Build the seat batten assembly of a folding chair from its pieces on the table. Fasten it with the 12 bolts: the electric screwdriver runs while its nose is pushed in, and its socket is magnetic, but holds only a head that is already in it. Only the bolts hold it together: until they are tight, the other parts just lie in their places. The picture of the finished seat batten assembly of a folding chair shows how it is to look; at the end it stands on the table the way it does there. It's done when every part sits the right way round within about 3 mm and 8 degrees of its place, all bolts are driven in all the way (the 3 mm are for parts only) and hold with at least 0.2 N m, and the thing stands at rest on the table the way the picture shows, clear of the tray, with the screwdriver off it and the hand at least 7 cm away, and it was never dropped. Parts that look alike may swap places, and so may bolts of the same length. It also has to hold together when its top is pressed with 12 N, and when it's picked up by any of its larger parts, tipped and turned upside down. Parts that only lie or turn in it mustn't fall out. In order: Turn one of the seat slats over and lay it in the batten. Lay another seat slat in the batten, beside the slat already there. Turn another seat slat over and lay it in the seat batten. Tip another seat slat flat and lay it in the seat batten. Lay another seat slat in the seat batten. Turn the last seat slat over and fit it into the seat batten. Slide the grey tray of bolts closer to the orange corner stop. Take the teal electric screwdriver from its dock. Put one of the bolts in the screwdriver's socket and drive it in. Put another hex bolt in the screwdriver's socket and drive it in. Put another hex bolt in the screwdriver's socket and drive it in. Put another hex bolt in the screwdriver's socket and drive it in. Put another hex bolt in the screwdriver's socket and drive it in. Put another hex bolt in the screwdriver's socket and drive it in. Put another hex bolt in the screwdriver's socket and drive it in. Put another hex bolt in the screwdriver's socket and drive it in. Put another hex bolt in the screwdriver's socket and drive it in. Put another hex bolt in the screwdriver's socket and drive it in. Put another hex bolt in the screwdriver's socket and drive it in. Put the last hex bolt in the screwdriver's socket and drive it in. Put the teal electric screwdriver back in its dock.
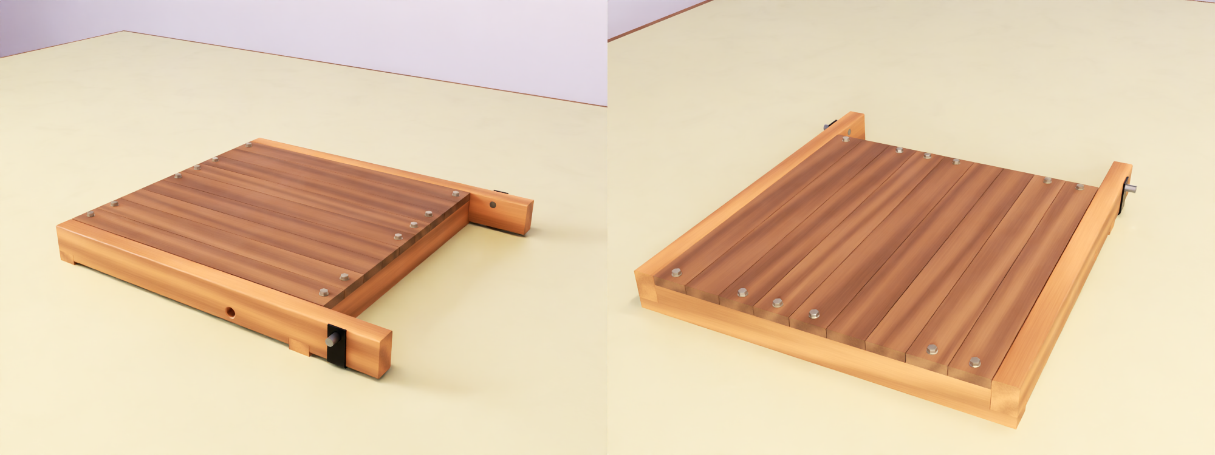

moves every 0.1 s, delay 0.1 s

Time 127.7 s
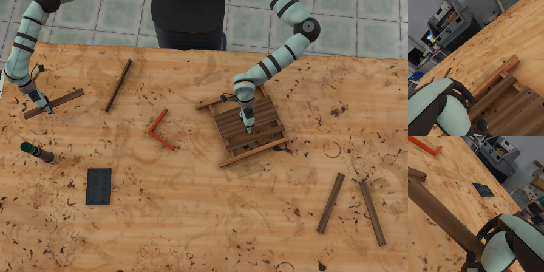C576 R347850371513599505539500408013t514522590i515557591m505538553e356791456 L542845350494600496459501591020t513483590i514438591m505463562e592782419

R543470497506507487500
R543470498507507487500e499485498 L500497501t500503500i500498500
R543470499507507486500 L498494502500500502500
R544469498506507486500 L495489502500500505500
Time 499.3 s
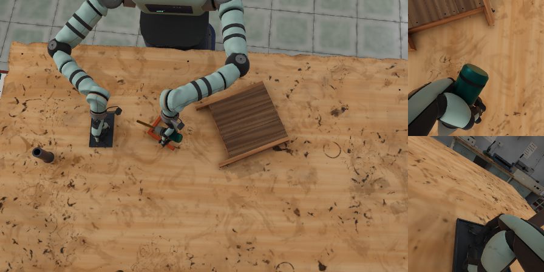C576 R399868344519597488448500415000t515530590i516549592m506537562e355833427 L463829327446544428462411475000t514456599i519456604m504466599e533805397

Rt499503500i500495500
Ri500495500
R501499501t500503500
Rt500498500i500499500
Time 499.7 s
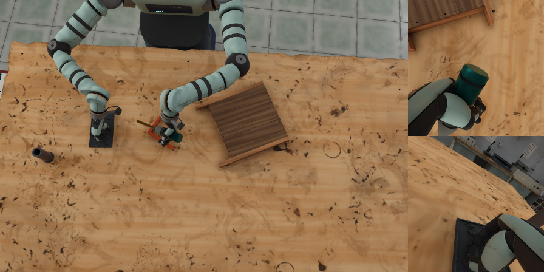C576 R399868344519597488448500415000t515532590i516544592m506537562e355833426 L463829327446544428462411475000t514456599i519456604m504466599e533805397

Rt500500499i500499499m500500499
R501498502m500500498
R501497502t500502499i500498499m500500497
R501496501t500502500
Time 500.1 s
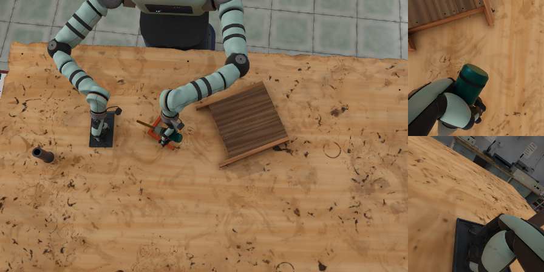C576 R399868344519597488448500415000t514532590i516543591m506537561e355833426 L463829327446544428462411475000t514456599i519456604m504466599e533805397

R501495501
R500494501m500500499
R500494501
hold
